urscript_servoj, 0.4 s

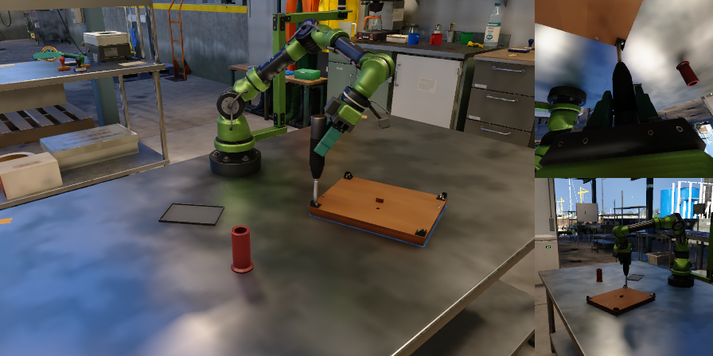R joints -45 48 -63 80 -131 -111 -29, 401 -21 186, -37 -41 -83, 75 -66 0, 39. Camera 1079 -730 534, -71 57 -40, 63 78 -2
servoj([-0.7874, 0.8390, -1.1051, 1.4012, -2.2921, -1.9436, -0.4996])
rq_move(148)

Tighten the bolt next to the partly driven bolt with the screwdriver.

servoj([-0.7874, 0.8434, -1.1035, 1.4052, -2.2933, -1.9354, -0.5024])
rq_move(173)
